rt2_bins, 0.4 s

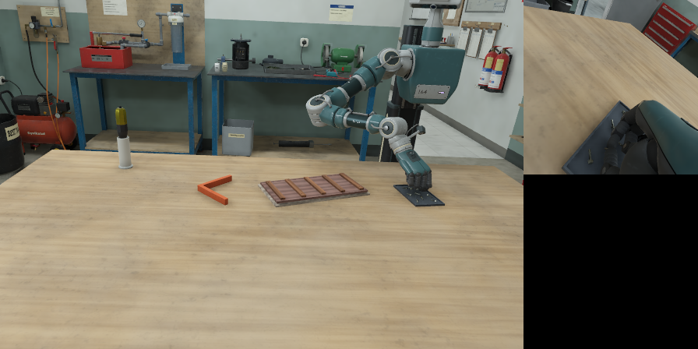R 528 -154 5, 0 16 -99, 93 37 6, 0, tips 17 40 106, 19 53 108, 6 44 69, -10 41 61, -22 40 55. Base. Camera 1683 -706 527, -92 3 -38, 2 100 4

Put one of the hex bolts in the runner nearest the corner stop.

0 140 75 154 95 117 149 255 127 127 129 128 128 128 128 128 129 128 128 129 128 127 129 128 128 128
